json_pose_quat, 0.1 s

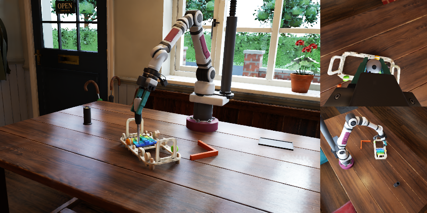R 468 -115 179, 39 -19 -90, -47 -88 -2, 35. Camera 1375 488 471, -85 -46 -24, -49 87 3
{"arm": {"position": [0.468, -0.115, 0.179], "rotation": [0.043, 0.945, -0.237, 0.219], "gripper": 0.035}}

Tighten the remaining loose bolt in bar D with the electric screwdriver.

{"arm": {"position": [0.465, -0.116, 0.178], "rotation": [0.043, 0.946, -0.237, 0.219], "gripper": 0.001}}
